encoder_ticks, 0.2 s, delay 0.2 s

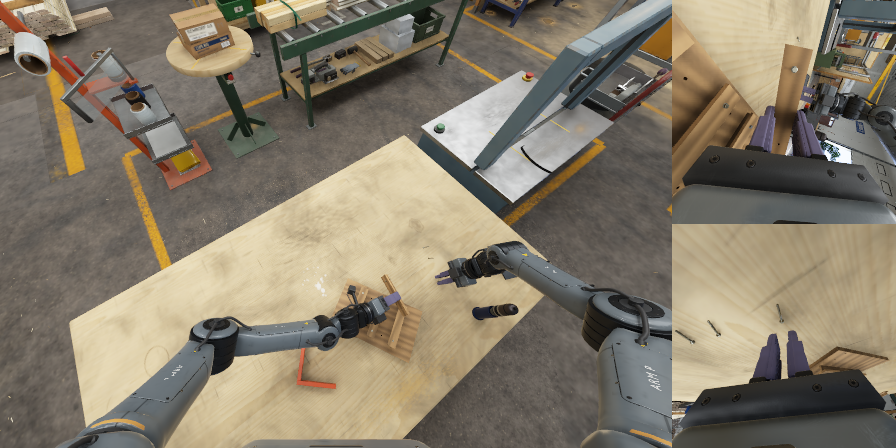R joints 54 51 -104 57 -43 27 0, 411 -411 41, -7 42 -91, -99 -17 0, 14. L joints 29 10 -101 75 19 -10 -52, 333 -204 99, 40 -82 -41, 18 -37 91, 28. Torso joints 577. Base. Head 0 64. Camera 222 0 929, 44 0 -90, 0 -100 0
2664,2626,867,2693,1564,2358,2051,14,2374,2164,900,2906,2266,1937,1456,28,577,0,0,2048,2049,2777

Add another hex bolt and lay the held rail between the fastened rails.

2639,2582,859,2616,1583,2388,2038,14,2374,2164,900,2906,2266,1938,1456,0,577,0,0,2048,2050,2777
